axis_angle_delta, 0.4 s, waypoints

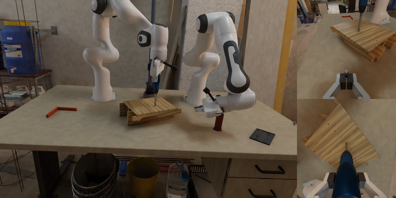R 421 26 264, 0 0 -100, 97 -25 0, 37. L 521 245 131, -17 -94 -31, -98 18 0, 2. Camera 1473 -35 515, -94 2 -33, 0 100 5

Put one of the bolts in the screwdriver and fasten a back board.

right position: 0.0 0.0 -0.3; rotation: 0.77 -0.07 0.63 0.3; gripper: 2.7
left position: 0.0 0.0 0.1; rotation: 0.68 0.33 0.65 0.2; gripper: 0.0
